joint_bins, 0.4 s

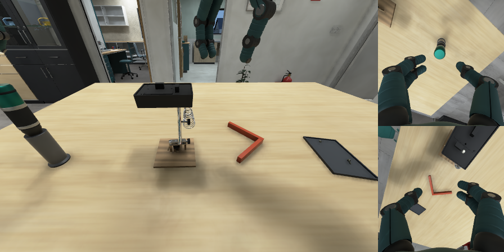R joints 96 42 -63 92 94 -100 35, 464 -63 268, -1 -2 -100, 81 59 -2, 69, tips 0 -46 146, 12 40 146, -12 40 146. L joints 85 88 -65 102 104 -93 -25, 435 371 280, -1 -2 -100, -51 86 -2, 59, tips 0 39 146, 12 -38 146, -12 -37 146. Torso joints 477. Base. Head 0 35. Camera 196 0 287, 82 0 -58, 0 -100 0

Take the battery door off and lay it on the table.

142 84 123 80 121 129 117 73 128 142 126 128 114 126 128 114 126 128 128 128 128 128 128 128 121 128 128 128 128 128 128 128 128 128 128 128 128 128 128 128
